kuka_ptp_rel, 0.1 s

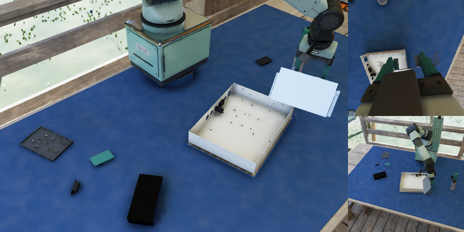R joints 17 54 50 92 -33 51 -68, 502 151 204, -7 22 -97, 95 30 0, 71. Camera 876 -760 830, -55 49 -68, 67 74 0

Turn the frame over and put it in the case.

PTP_REL {A1 -0.67, A2 -2.02, A3 -2.39, A4 2.44, A5 -2.32, A6 -0.79, A7 1.86}
GRIP(61.1)
